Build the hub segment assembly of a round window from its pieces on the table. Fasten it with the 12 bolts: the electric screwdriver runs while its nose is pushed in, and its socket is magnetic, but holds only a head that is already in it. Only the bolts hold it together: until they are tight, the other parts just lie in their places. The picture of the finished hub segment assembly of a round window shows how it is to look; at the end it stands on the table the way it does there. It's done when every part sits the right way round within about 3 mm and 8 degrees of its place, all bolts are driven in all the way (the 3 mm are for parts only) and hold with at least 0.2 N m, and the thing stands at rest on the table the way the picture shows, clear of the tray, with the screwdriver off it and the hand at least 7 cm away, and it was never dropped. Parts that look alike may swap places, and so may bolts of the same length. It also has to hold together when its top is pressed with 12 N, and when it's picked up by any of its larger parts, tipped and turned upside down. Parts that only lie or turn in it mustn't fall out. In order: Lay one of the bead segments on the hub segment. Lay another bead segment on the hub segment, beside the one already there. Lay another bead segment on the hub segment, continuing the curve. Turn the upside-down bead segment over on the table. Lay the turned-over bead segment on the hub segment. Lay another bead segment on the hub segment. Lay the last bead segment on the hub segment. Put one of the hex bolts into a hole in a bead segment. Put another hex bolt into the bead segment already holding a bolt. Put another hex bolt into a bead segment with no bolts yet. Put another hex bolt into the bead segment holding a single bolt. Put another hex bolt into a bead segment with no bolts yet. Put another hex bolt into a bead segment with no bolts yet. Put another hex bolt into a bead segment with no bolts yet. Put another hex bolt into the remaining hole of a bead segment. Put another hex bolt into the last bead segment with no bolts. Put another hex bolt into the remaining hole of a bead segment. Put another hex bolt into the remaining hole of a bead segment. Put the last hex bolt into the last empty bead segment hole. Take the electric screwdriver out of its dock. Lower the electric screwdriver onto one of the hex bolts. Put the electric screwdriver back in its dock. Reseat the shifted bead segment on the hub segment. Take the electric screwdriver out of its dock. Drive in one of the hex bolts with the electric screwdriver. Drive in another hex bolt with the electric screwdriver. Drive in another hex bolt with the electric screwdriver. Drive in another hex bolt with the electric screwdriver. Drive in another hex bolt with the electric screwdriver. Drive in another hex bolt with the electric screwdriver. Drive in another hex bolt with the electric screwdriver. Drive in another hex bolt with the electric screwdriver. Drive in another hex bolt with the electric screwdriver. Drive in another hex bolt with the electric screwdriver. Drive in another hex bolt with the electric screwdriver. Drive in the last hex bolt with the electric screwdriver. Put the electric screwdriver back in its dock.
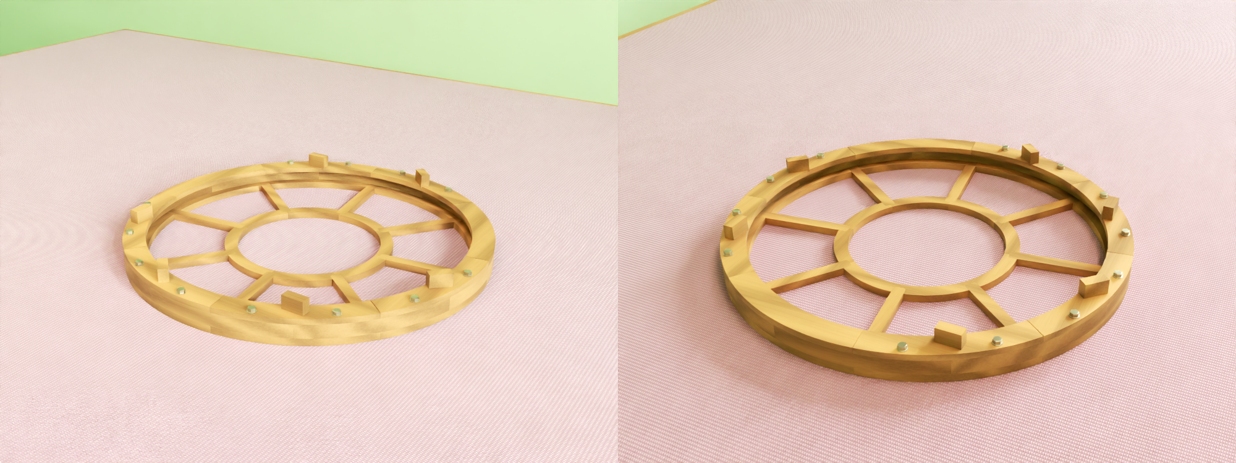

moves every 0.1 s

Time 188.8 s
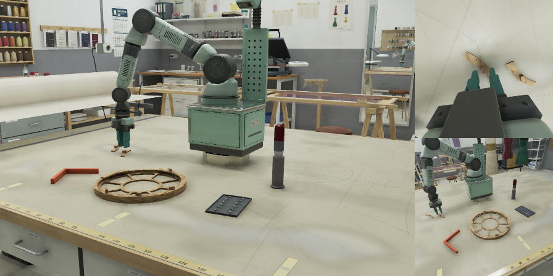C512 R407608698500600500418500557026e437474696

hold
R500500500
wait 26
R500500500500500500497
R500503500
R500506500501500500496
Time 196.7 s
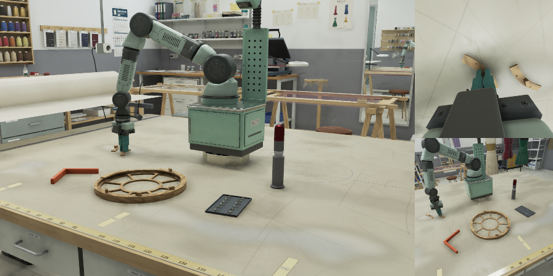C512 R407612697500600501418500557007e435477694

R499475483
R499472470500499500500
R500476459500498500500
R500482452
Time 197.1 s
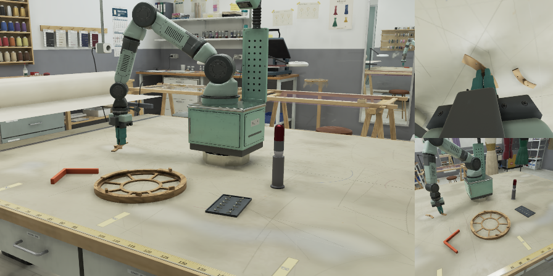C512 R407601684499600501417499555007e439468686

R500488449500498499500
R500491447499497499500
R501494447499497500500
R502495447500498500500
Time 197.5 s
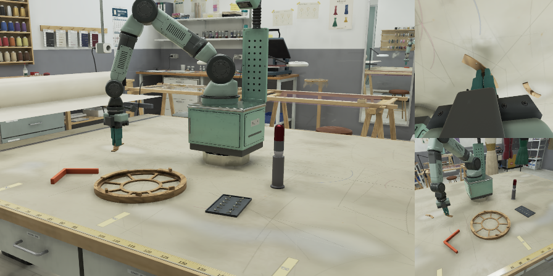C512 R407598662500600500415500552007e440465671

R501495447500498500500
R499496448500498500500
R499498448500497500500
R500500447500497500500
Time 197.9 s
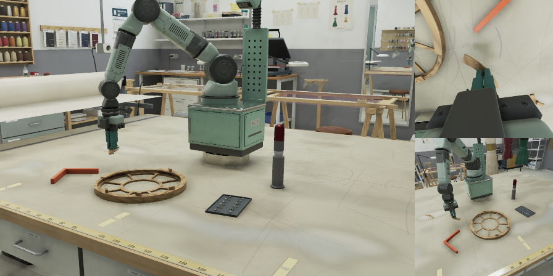C512 R407597640500600501413500549007e442465655

R499500447499498500500
R500501447499498500500
R500502447500497500500
R500503447500497501500
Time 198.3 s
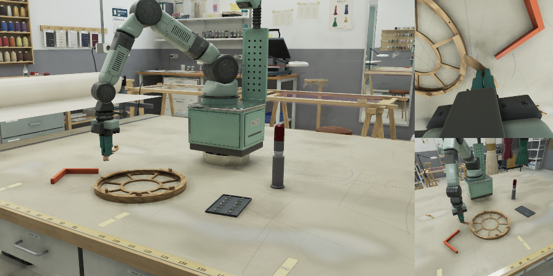C512 R407597618500600500411500546007e444469642

R500505446
R501506447500498500500
R502509447500497500500
R502511448
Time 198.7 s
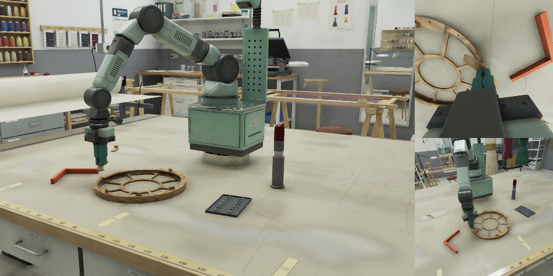C512 R407600596500600501410499543007e446476628

R501513455499498500500
R501514462
R499515475
R499514487
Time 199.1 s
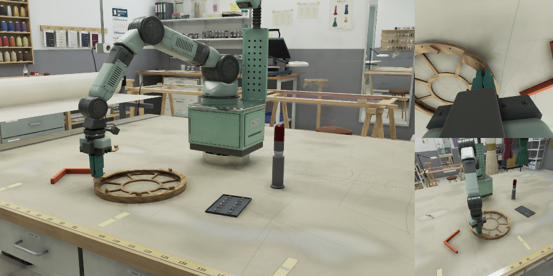C512 R407606582500600500409500542007e447486619

R498509496500499501500
hold
hold
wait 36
R500501500
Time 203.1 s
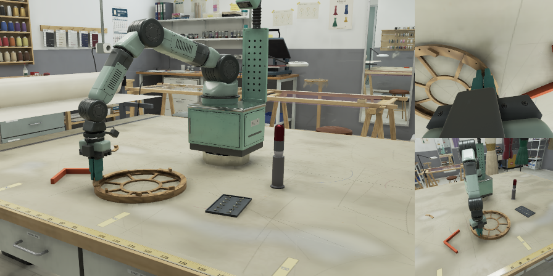C512 R407608581499600500409499541007e447488618

R500502499
R500503499
R500503500
R501503501
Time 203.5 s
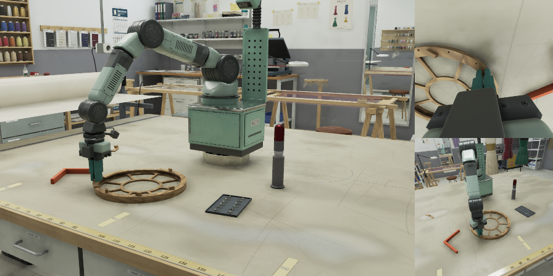C512 R407609581499600500409499541007e446489618

R502502500
R502501500
R502500500
hold
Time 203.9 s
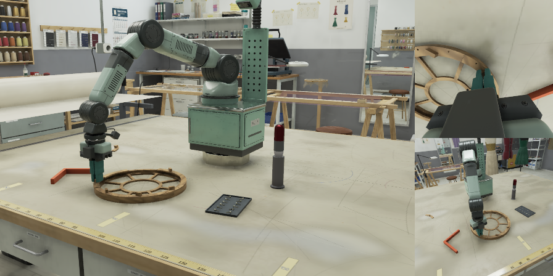C512 R407609581499600500409499541007e447489618

R501500500
R500501500
hold
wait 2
R500501500
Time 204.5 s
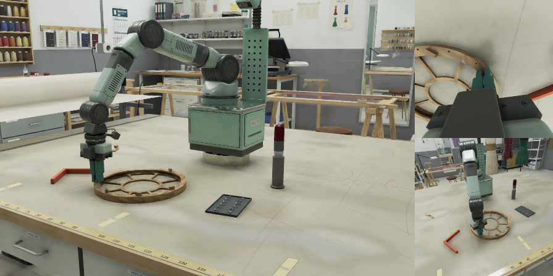C512 R408609581499600500409499541007e447489618

R500502500
R500502500
R500502500
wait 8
R500502500500500500514
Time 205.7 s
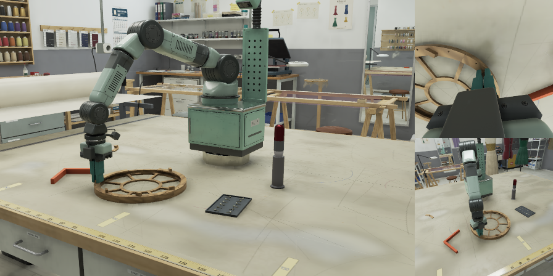C512 R408610581499600500409499541007e446489618

R500501500500500500509
R500500500
hold
hold
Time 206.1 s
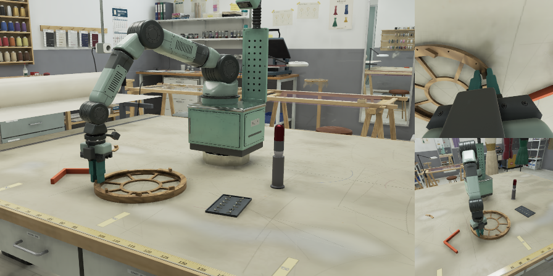C512 R408610581499600500409499541016e446489618

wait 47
R500499500
R500491502
R500482506
R498478519
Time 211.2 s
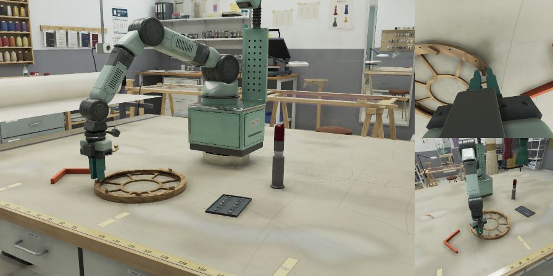C512 R408606582499600500409499541016e447486619

R496479534500500500504
R493484545
R493489550500500499503
R494493554
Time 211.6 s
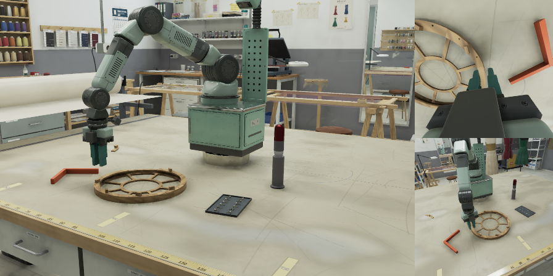C512 R406599599500600500409500541020e445476630

R494493554
R495496553
R494499554500500500503
R495500553
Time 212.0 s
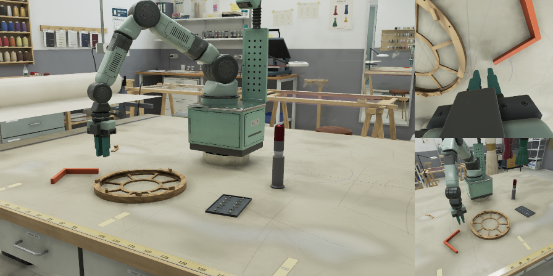C512 R403597622500600500409500541019e442470644

R495499552501500500505
R494499552
R493499553500500500506
R494499554
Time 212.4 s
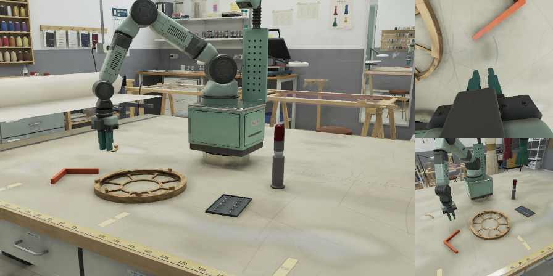C512 R401597644500600500409500541025e439468658

R494498553
R495498554
R495499552
R495500553
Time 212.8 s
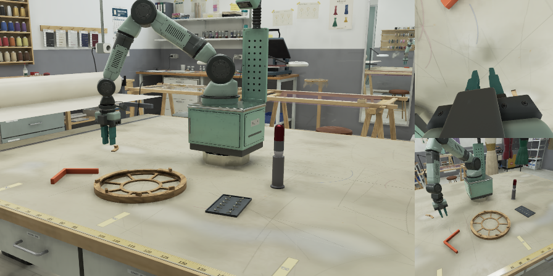C512 R399596666500600500409500541025e439467674

R494501554501500500504
R494502553
R495502552
R494504553
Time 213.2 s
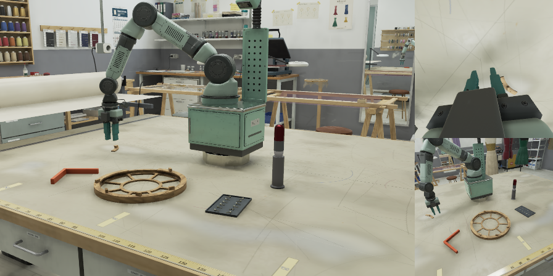C512 R397597688500600500409500541029e439469689

R494506551500500500497
R494508550
R495511552
R495514547
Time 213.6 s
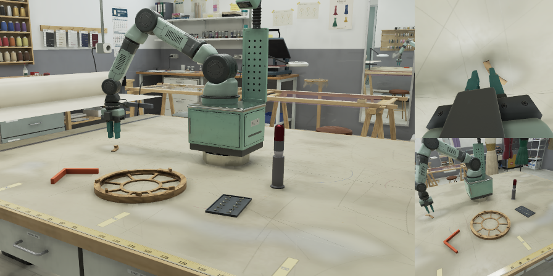C512 R394600710500600500409500541026e440474704

R496517537
R498517524
R499515513
R499509504
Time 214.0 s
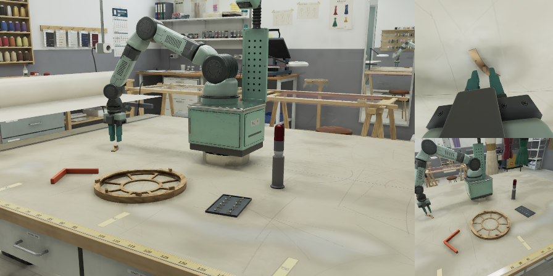C512 R393607721500600500409500541026e439481711

hold
hold
hold
hold
R500500500
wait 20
R500500500500500500497
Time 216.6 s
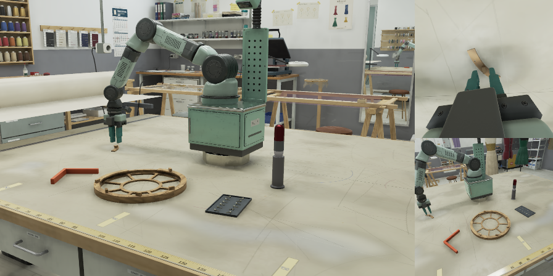C512 R393608721500600500409500541026e439482711

R500503500500500500507
R500506500500500500505
R500508500
R500508500
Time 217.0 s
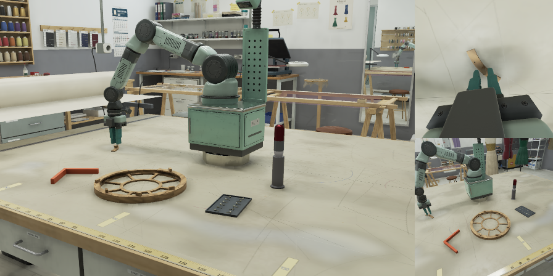C512 R393610721500600500409500541019e438484711

R500507500
R500506500
R500506500
R500505500500500500503
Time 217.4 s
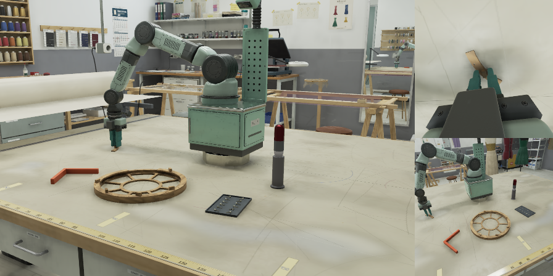C512 R393613721500600500409500541019e437486711

R500504500
R500503500
R500502500500500500495
hold
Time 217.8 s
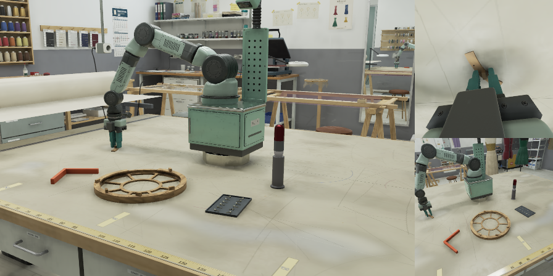C512 R393614721500600500409500541022e437487711

R500500500500500500478
hold
hold
hold
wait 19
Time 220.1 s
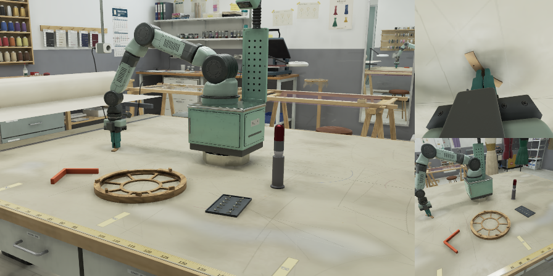C512 R393614721500600500409500541007e437487711

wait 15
R500494499
R501483497500499500500
R505474487500495500500
R512471474500489499500
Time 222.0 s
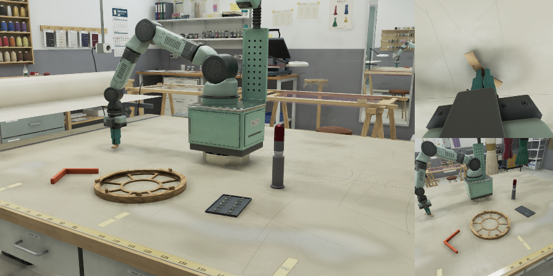C512 R394608719500600500408500539007e439482710

R517474462500483499500
R519480458500481500500
R520487457499480500500
R521492458499480499500
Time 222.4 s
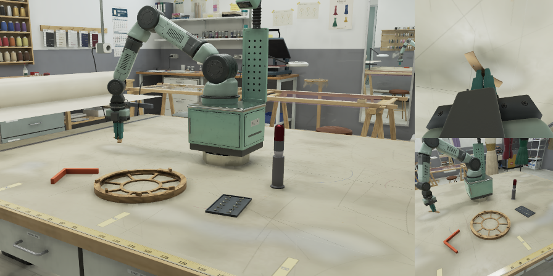C512 R402599702500600500401500513007e442470701

R521494457500481499500
R520495456500481500500
R520496457500481500500
R521497456500480500500
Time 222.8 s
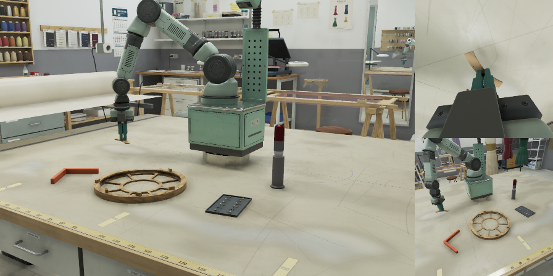C512 R410597684500600500401500485007e443464690

R521498456500480500500
R520500458499481500500
R519500458499481500500
R520501456500480500500
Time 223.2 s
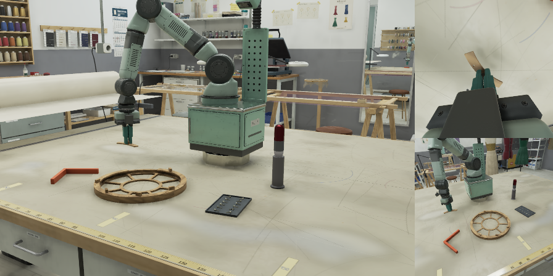C512 R419597666500600500409500458007e443461677

R521501456500480500500
R521502457500480500500
R520502457500480500500
R520503459500481500500
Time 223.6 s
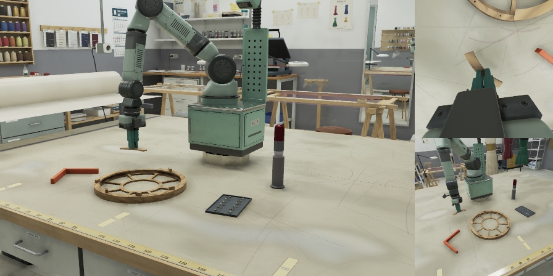C512 R427598648500600500425500434007e445460661

R521504457499481500500
R521506457499481499500
R519510459500481499500
R518515462500483500500
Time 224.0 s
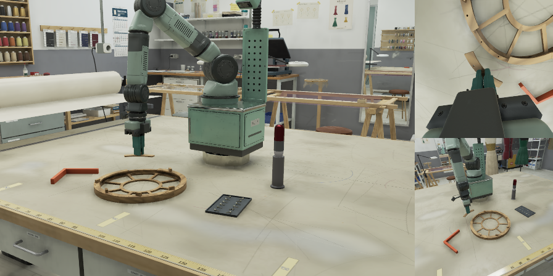C512 R435600630500600500447500415007e447462645

R514517471500487501500
R509517482500492500500
R503512492500496500500
R501506498
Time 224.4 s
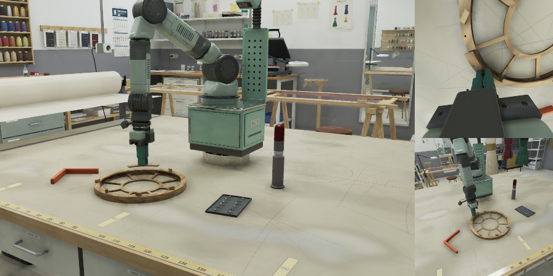C512 R440607621500600500459500409007e449468634

hold
hold
hold
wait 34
R500501500
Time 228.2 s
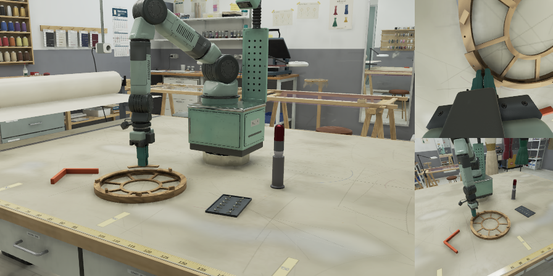C512 R440607621500600500459500409007e449468633

R499503500
R499504499
R499503499
R500502499
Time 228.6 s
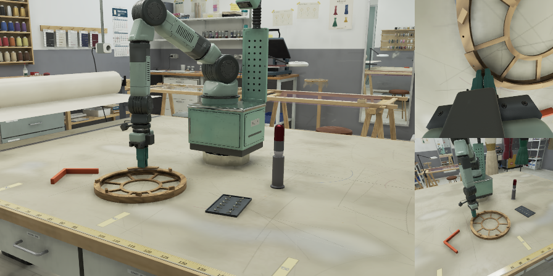C512 R439608621500600500459500409007e448469632

R500502499
R500502499
R500501499
R500501499
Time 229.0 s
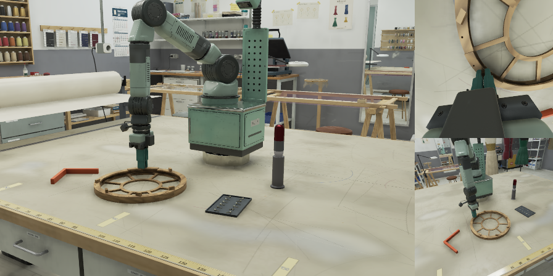C512 R439609621500600500459500409007e448470632

hold
hold
R500501500
hold
hold
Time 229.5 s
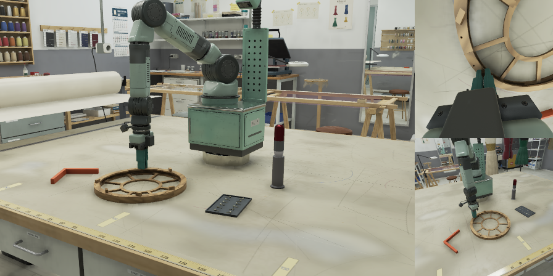C512 R439610620500600500459500409007e448470631

R500501500
hold
R500502500
hold
R500502500
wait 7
R500502500500500500515
R500501500500500500509
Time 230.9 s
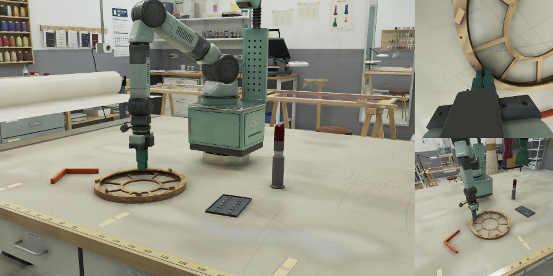C512 R439610620500600500459500409007e448471631

R500500500
hold
hold
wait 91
R501494499
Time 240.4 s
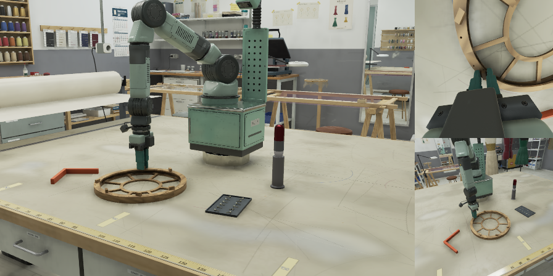C512 R439610620500600500459500409016e448471631

R502484498
R510478489
R522477478
R532481469
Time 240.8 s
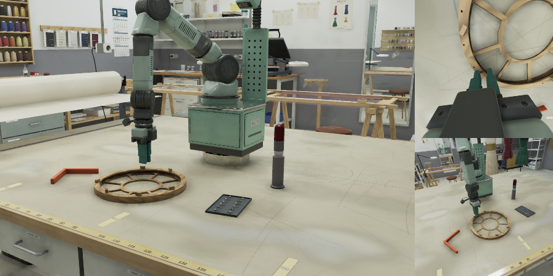C512 R444602616500600500459500409016e453464632

R536487465500499500500
R540491461
R543495461500499500504
R543497461
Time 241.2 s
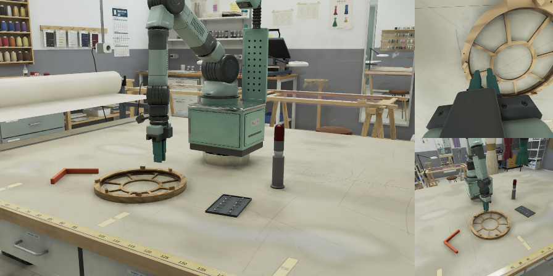C512 R460598600499600500460500408016e466460621

R541498461500499500500
R541499460
R541500461500499499497
R544500460
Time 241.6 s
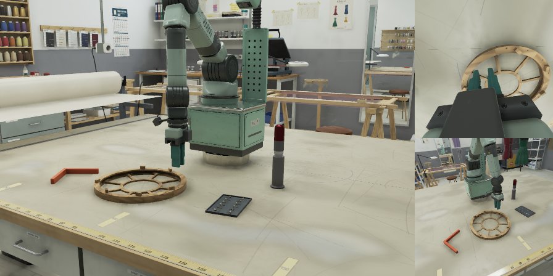C512 R477597584500600500461500408020e479462611

R542501463500499500500
R541503463500499500507
R540505463
R540508463500499500500
